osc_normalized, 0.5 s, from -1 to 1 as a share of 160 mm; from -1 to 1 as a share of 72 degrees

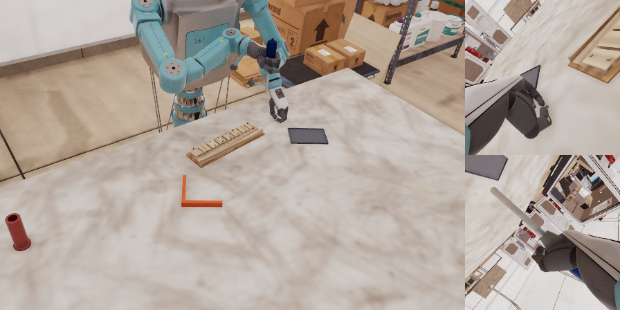R 534 21 316, 93 -36 -1, 37 93 2, 0, tips 36 63 103, 20 36 70, 6 35 69. L 453 147 1, 0 0 -100, -100 -1 0, 0, tips 18 -37 106, 19 -58 108, 7 -44 69. Base. Camera 1548 -922 1060, -61 47 -64, 57 82 6

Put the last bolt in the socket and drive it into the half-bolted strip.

[0.000, 0.000, 0.000, 0.000, 0.000, 0.000, 1.00, 0.000, 0.000, 0.000, 0.000, 0.000, 0.000, 0.000, 0.000, 0.000, -0.031, 0.062, 0.221, 0.000, 0.000, 0.000, 0.99, 0.000, 0.007, 0.000, -0.007, -0.004, 0.003, -0.006, 0.000, 0.027, 0.000, 0.000, 0.000]
